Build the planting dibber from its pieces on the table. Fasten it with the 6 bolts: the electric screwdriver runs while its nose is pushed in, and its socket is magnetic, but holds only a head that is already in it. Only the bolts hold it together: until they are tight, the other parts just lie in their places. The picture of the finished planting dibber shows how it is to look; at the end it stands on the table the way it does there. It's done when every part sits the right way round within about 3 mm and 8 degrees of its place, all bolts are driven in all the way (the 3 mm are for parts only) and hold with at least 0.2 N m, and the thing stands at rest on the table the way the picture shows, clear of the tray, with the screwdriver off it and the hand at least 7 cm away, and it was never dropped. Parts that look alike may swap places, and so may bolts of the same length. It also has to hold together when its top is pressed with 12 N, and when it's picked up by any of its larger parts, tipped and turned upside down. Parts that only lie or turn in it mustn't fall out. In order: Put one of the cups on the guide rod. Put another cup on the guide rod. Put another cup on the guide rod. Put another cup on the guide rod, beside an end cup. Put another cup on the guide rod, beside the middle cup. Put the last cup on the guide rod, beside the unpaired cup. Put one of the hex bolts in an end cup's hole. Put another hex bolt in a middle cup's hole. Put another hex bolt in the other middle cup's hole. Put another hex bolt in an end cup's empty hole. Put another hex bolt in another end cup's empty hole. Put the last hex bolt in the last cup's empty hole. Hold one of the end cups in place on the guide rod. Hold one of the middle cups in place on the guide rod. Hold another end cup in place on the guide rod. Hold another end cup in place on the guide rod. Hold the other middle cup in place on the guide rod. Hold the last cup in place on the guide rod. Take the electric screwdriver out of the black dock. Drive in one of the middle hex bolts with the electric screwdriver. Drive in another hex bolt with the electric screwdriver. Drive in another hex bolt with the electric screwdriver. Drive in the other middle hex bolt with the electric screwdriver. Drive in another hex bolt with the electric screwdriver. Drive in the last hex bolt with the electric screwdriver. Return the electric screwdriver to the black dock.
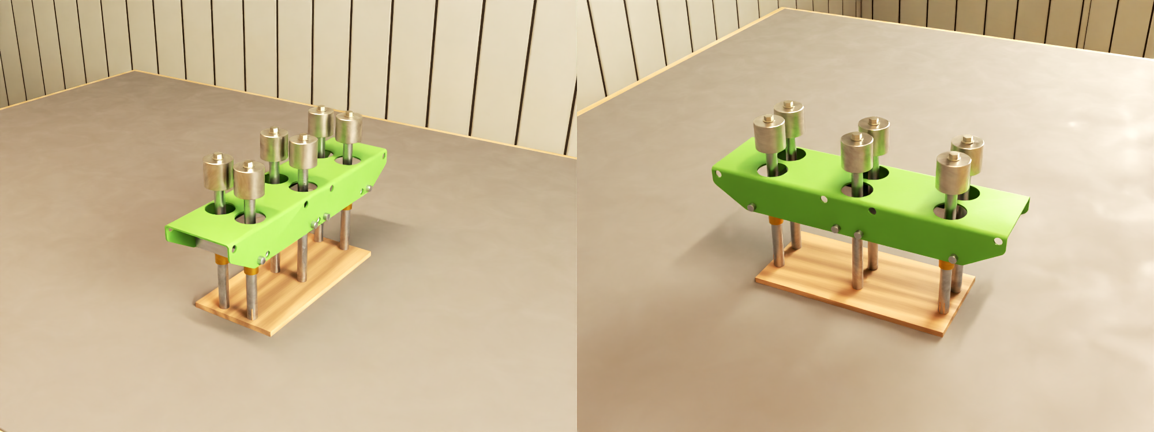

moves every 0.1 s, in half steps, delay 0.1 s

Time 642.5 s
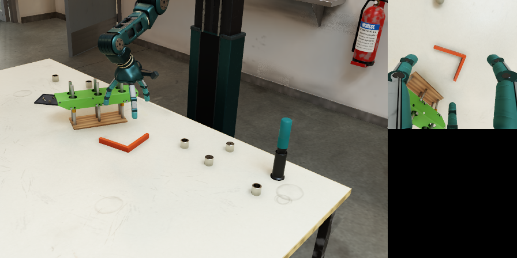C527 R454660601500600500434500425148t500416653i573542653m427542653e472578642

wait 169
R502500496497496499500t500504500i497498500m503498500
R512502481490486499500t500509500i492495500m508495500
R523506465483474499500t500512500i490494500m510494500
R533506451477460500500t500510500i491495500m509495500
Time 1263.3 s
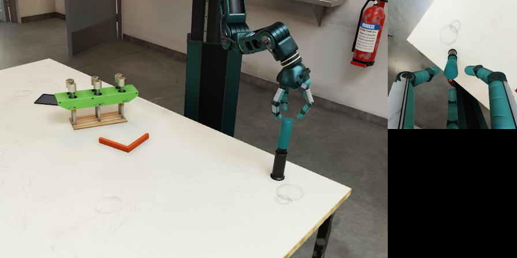C527 R582641558500600500410500544058t500462653i532519652m468519652e544602625

done
